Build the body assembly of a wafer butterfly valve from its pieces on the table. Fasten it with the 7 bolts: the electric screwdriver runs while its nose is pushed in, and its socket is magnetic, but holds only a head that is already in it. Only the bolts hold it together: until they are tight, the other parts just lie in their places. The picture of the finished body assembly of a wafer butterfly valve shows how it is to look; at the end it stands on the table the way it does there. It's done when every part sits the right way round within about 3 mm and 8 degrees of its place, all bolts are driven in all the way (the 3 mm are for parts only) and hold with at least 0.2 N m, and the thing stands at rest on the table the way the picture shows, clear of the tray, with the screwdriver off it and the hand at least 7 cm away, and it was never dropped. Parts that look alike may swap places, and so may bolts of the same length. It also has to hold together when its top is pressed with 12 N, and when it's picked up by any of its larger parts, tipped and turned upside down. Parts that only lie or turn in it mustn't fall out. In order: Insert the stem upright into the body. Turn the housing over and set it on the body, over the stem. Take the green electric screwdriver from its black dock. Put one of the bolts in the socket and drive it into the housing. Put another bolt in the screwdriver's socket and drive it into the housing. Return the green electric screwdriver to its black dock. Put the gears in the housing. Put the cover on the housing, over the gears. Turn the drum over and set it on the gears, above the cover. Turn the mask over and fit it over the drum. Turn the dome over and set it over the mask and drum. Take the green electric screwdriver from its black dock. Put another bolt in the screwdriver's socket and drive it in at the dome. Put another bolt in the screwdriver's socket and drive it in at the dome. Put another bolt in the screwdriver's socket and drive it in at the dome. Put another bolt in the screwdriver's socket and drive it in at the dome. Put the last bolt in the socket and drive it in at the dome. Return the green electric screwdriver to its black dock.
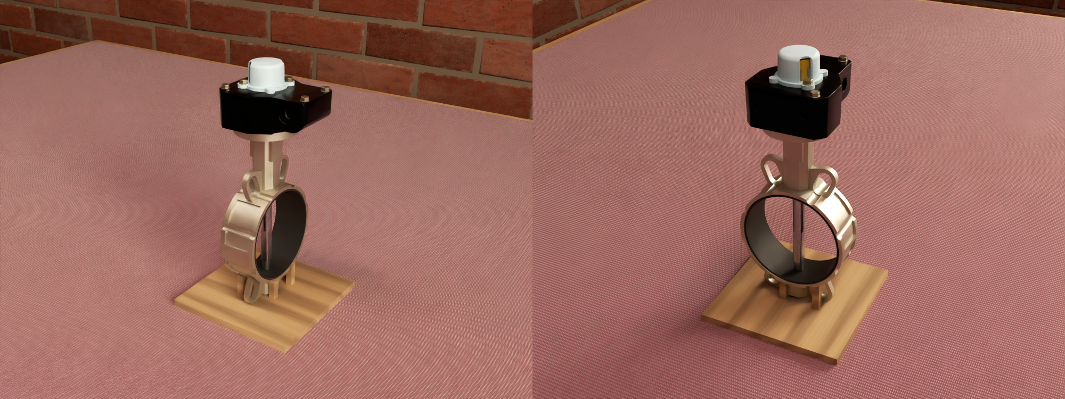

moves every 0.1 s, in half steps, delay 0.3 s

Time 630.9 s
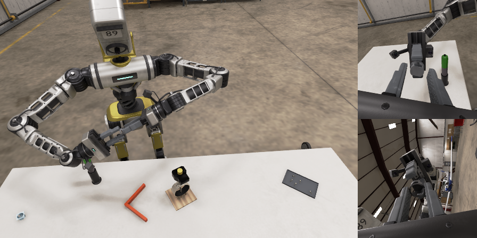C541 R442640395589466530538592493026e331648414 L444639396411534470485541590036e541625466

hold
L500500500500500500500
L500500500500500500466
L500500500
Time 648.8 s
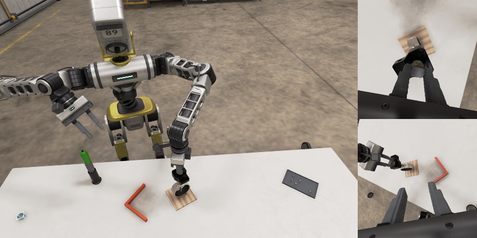C541 R422634387555580476424536447038e324606420 L495685383499600500515500599024e522612448

L500506503
L500504500
L502504499
L500504500
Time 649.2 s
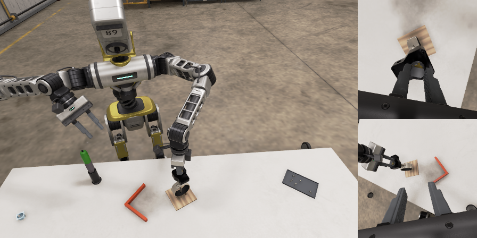C541 R422634387555580476424536447038e324606420 L495687383499600500515500599024e522613448

R500500500
hold
hold
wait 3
L500504500500506500500
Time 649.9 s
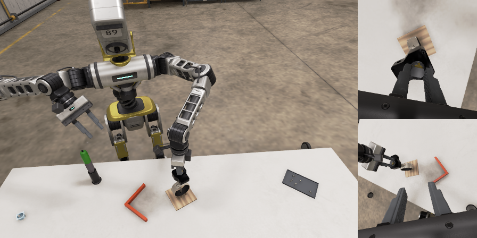C541 R422634387555580476424536447038e324606420 L496687383499600500515500599024e522613448

L500504500500514500500
L502504499500516500500
L502504499500514500500
L503504500500510500500
L501504502
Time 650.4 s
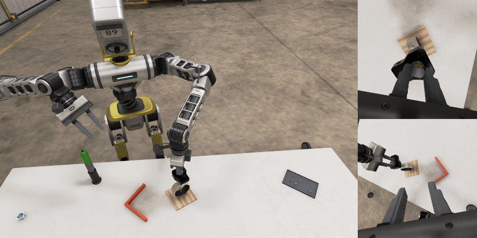C541 R422634387555580476424536447038e324606420 L495687383499600500521500598024e522613448

L500504503
L498502501
hold
L499500498
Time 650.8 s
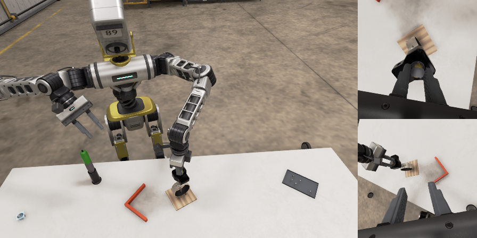C541 R422634387555580476424537447038e324606420 L496688383499600500526500596024e522614448

L499500498500502500500
L500500497
L502500499
R500500500
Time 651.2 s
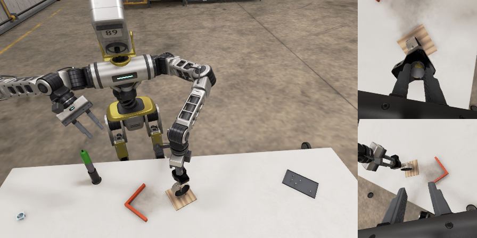C541 R422634387555580476424536447038e324606420 L495688383499600500527500596024e522614448

L503502500
L501502502
hold
L500504500
hold
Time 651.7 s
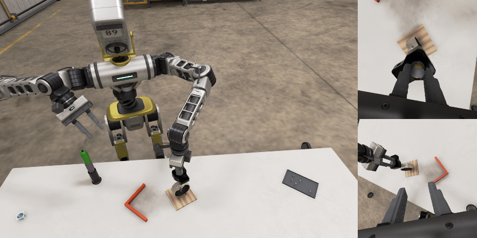C541 R422634387555580476424537447038e324606420 L495688383499600500527500596024e523614448

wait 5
L500504500500498500515
L500504500500498500510
hold
hold
L500494500
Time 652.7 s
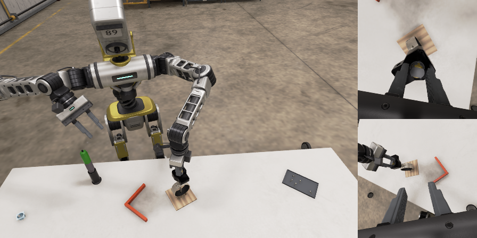C541 R422634387555580476424536447038e324606420 L496688383499600500526500596034e522614448

L500482500
L500468500
L500462500
L499460498
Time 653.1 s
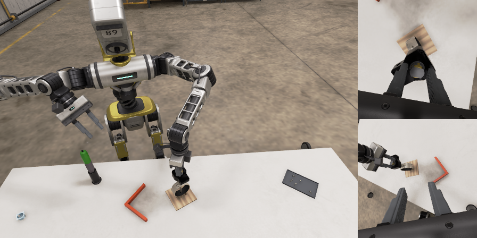C541 R422634387555580476424537447038e324606420 L496687383499600500526500596034e522614448

L500464500
L500472500
hold
hold
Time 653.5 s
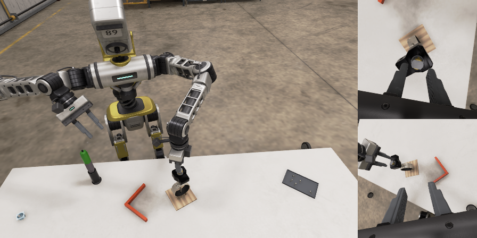C541 R422634387555580476424536447038e324606420 L495678383499600500526500596034e523609449

hold
L500500500
hold
hold
hold
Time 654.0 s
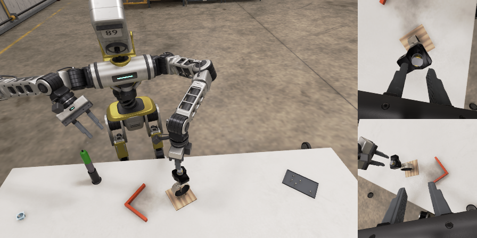C541 R422634387555580476424536447038e324606420 L496676383499600500526500596034e523609449

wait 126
R486512495504506502500 L510496513e508488511
R467526489510512503505 L522490533
R450540487514516502500 L537484553
R438550484518522504500 L546482563
R430558480519526506500 L553480568
R426560478521526505500 L555478574
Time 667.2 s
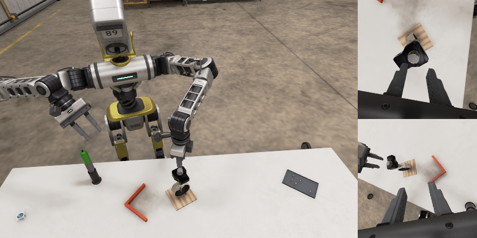C541 R419637386553581476421537451044e322608421 L498675386499600500526500596034e525606452

R422562478522528506500 L557478577
R422562478520528507504 L558478579
R422560478519528509500 L556478576e538498581
R420560480519530509500 L551480569
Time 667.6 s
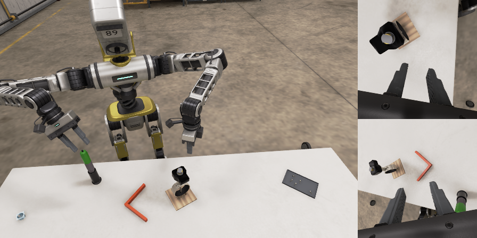C541 R402650381546586480412541475043e314617428 L510670404499600499527501596034e540603472

R420560480516530508500 L545484561
R423560480516530508500 L538486551
R423560480516530508500 L524492532
R421560477514530509500
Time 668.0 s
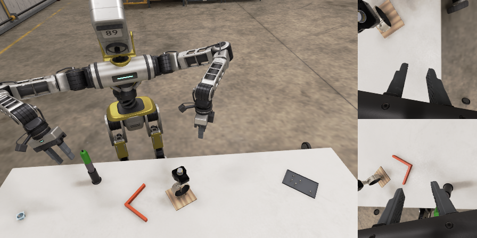C541 R386662377538591483408538498047e311621432 L521666418499600499527501596034e547604486

R421562477514532509504 L501500502
R422562478514532509500
R423560480513532510500
R425560479513530510500
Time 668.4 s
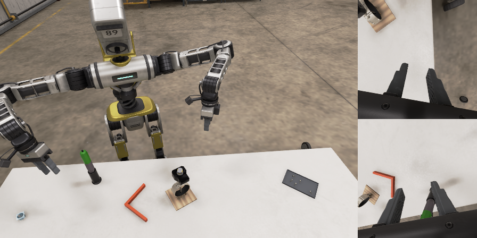C541 R367677372528595487409530527048e308625436 L526664425500600499527501596034e549606494

R425562479511532512500e506498488
R423562477511532512500
R422560478508532511504
R422560478508532511500
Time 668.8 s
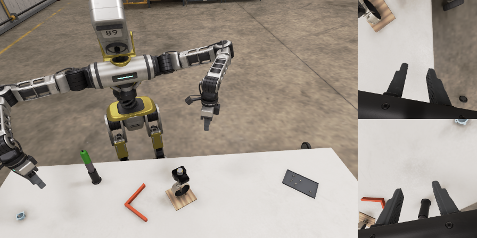C541 R350691367518598492416520551051e309626435 L527664425500600500527500596034e549605494

R423558477508532511500
R425558479507532512500e524504465
R433556480504528512500
R444552484504522509500
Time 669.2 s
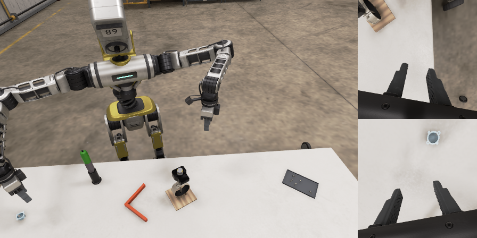C541 R334703363510599495428510569055e311626431 L527664425500600500527500596034e549605494

R460546490503516508500
R475538493501510504500
R488530497500506503500
R494524499
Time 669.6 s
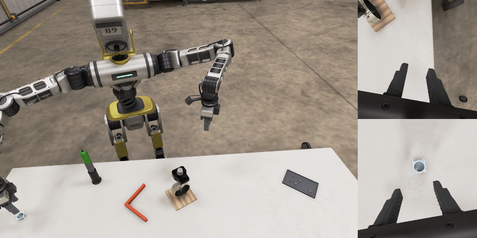C541 R318716359501600500445501584055e318630422 L527664425500600500527500596034e549605494

R499514498
hold
R500500500
hold
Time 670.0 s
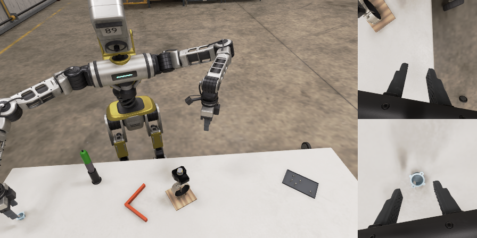C541 R316722358499600500449500586055e319632421 L527664425500600500527500596034e549604494

R500500500
hold
hold
hold
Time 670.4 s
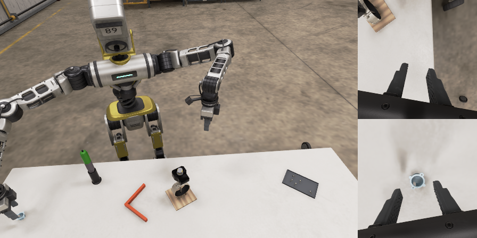C541 R316723358499600500448500586055e320632421 L527664425500600500527500596034e549604494

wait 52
R500504500500500500495
R500514500
R500524500500500500495
R500530500
R502528499500500500497
R500526500
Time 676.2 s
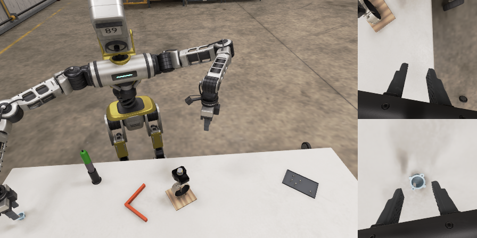C541 R316725358499600500448500586045e320633420 L527664425500600500527500596034e549604494

R498522501
R500516500
R500510500
hold
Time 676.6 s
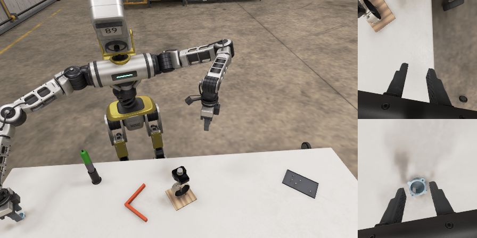C541 R316732358499600500448499586042e323637418 L527664425500600500527500596034e549604494

hold
R500500500500500500460
R500500500500500500460
R500500500500500500460
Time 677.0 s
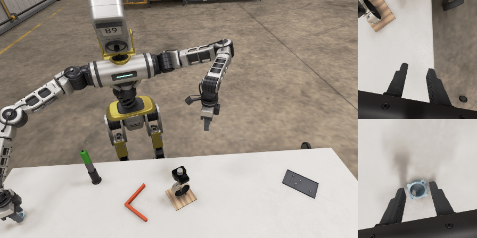C541 R316733358499600500448499586042e324638417 L527664425500600500527500596034e549604494

hold
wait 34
R500490500 L486498495499496508500
R502474499 L465498486494492522505
R510460503500500497500 L446496478491486534500
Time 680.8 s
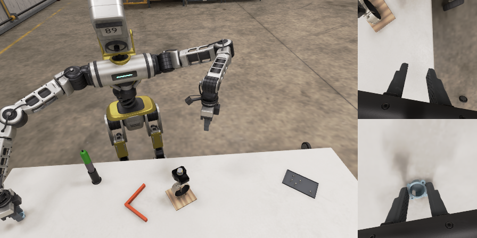C541 R316733358499600500448500586031e324638417 L527664425500600500527500596034e549604494

R520450507501498492500 L430492472489480543500
R538448511505496486500 L417490469490478550500
R556448516507494480500 L412490468491478554500
R574448520508492474500 L413490467493478558500e504520499
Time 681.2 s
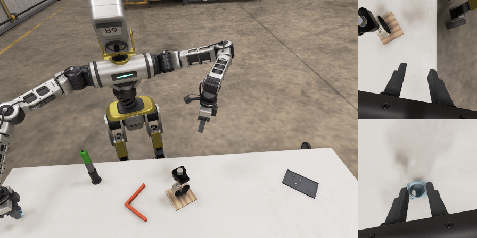C541 R318725359502600500448501585031e320633420 L515663421477597493515511598039e550607494

R583448525509490471500 L412486468494480559503
R589448526509490468500 L413484467495480561500
R592450526508490467500 L415484469497482560505
R592450526508490467500 L416484468500484560500
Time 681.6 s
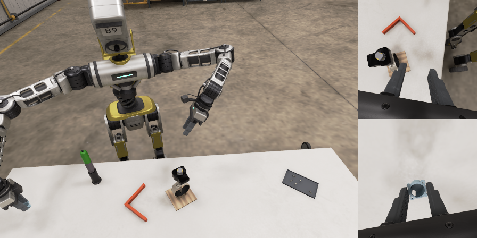C541 R331715362516599505444505583031e317630423 L499661415445582483495518598039e551610493

R592448526508490467500 L415482469501486562500
R592448526508492467500 L416482470501490562500e493550468
R592448526507492465500 L419482471502492560500
R591446525505492466500 L423482470503494555500
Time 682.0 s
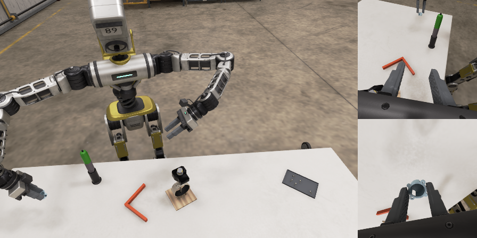C541 R351704368539591513440514579031e314628426 L480657408418550473475512596044e551618490

R589446526505492466500e502494496 L433486473502496546505
R589446526505492466500 L445488479502498533500
R586444526504492465500 L454492485501498522497
R586446526504492465500 L464496489501500512500
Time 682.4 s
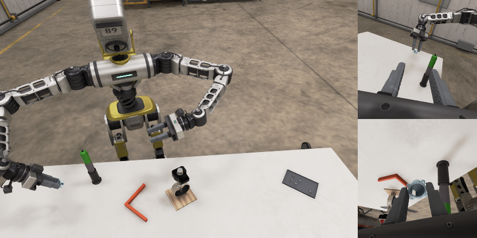C541 R374691375561576520441527576031e314627427 L461653400405510469468496595049e548634479

R588446524502494466500 L475500493501500504500
R588446524502494466500 L486500495
R586444526502496466500
R589446526502496466500
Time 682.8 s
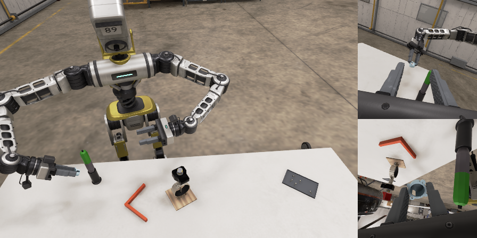C541 R391680380576560526444539573031e315628426 L454652398405500469469491595046e545639475

R589448526502496466500e517504480
R590452528502496466500 L500500500
R592454526501498464500
R588458524501498467500
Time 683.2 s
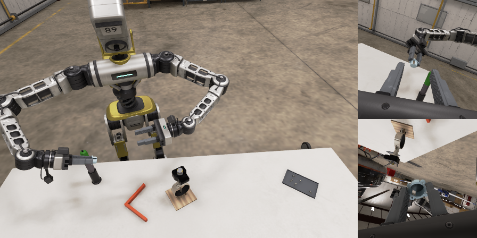C541 R410668385587539530453551572031e317629423 L453652397405500468469491595046e544640474

R582460524501500467500
R573466521501500472500
R560472518501500477500
R538480511501500484500
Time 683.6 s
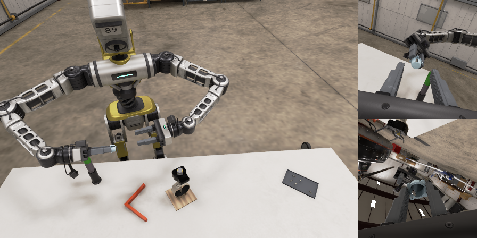C541 R430658391593515532465561571031e323632417 L453652397405500468468491594046e544640474

R514492505
hold
hold
hold
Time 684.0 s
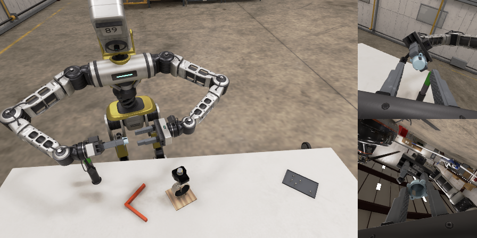C541 R441653395595500532475565572031e329638413 L453652397405500468468491594046e544640474

hold
R500500500
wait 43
L500500500500500500496
L492502499
L480502497498500501495
L472502496
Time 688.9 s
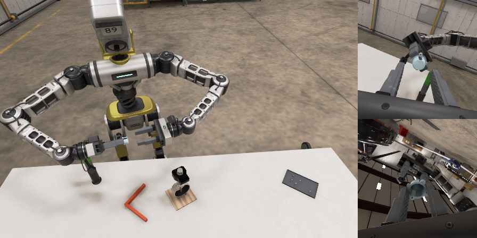C541 R441653395595501532475565572031e329638413 L453652397405500468468491594046e544640474

L468502494
L471502494
L475502493
L481500494
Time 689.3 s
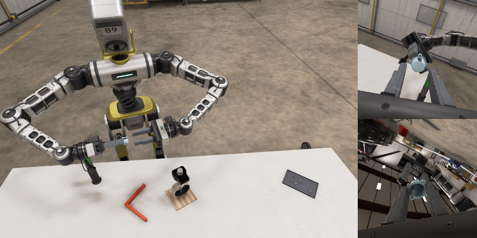C541 R441653395595501532475565572031e329638413 L448652396405499468469492595038e542642471

L485500496
L490500497
hold
hold
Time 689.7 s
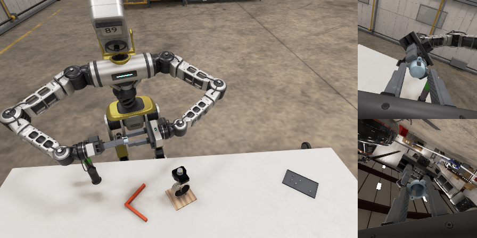C541 R441653395595501532475565572031e329638413 L443652395405499468469492595038e540642468

L500502500500500500462
hold
L500500500
hold
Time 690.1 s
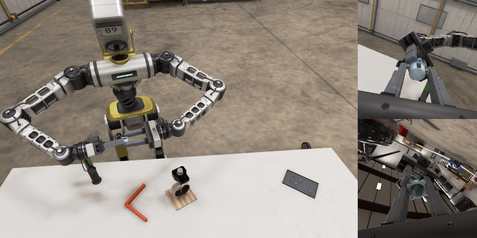C541 R441653395595501532475565572031e329638413 L442652395405499468469492595038e540643468

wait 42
R500500500500500500514
R500500500500500500512
hold
hold
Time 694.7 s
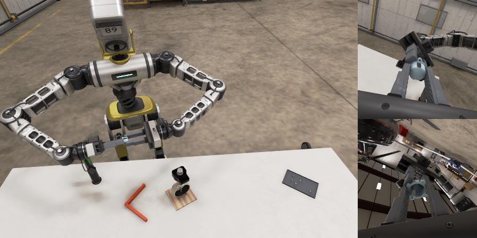C541 R441653395595501532475565572035e329638413 L442653395405499468469492595027e540643468

R499500498
R488500497
R474500492
R466498488497502502500 L500500500499500498500
R462496486493504508500 L504502499499500496500
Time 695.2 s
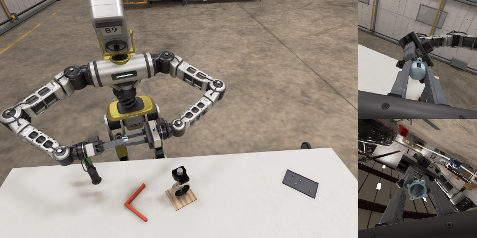C541 R441653394595501532475565572043e329638413 L442653395405499468469492595027e540643468

R465492486488508514500 L513506498500500487500
R470490490482512523500 L522512493498500477500
R478488491477516532500 L534520489497502465500
R484484492471518539500 L546526488497504452500e506406491
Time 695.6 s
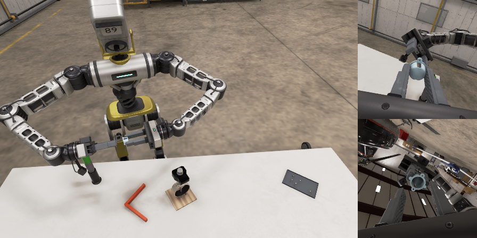C541 R433652392595506530474566570043e325636416 L443653395405502468468493595027e540642468

R486482495469518543500 L556530486496506444500
R486480495469518545500e490442513 L562532484498510440500
R485480494469516545500 L565534484499512438500
R484480492470514547500 L568534484499514438500
